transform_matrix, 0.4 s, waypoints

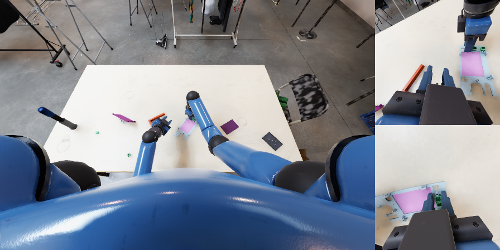R 559 -32 25, 0 -1 -100, 79 -61 0, 21. L 488 130 107, 77 -25 -59, -52 -77 -36, 27. Base. Head 0 63. Camera 94 0 821, 45 0 -89, 0 -100 0
right matrix: 0.613 0.790 -0.005 0.559 0.790 -0.613 -0.005 -0.032 -0.007 -0.001 -1.000 0.025; gripper: 0.021
left matrix: 0.362 -0.525 0.770 0.488 -0.586 -0.771 -0.250 0.130 0.725 -0.360 -0.587 0.107; gripper: 0.027
base: 0.000 0.000 0.000
head: 0.000 1.104

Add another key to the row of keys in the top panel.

right matrix: 0.613 0.790 -0.004 0.559 0.790 -0.613 -0.004 -0.031 -0.006 -0.001 -1.000 0.054
left matrix: 0.362 -0.525 0.770 0.488 -0.586 -0.771 -0.250 0.130 0.725 -0.361 -0.587 0.107
base: 0.000 0.000 0.001
head: 0.002 1.104
